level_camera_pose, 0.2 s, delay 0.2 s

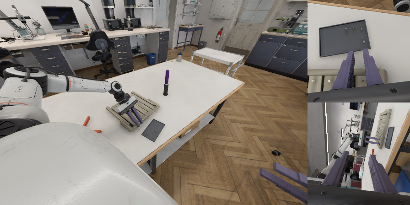R 364 369 91, -78 0 62, 0 100 0, 46. L -88 529 389, 49 81 -32, -55 0 -84, 20. Base. Head 38 42. Camera 1349, 0 67 74, 100 0 0
R591592273422500562500600500046 L478632347549581468445500416020 B500500500 E500500

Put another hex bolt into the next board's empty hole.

L487635338564565459447500415020 E501500
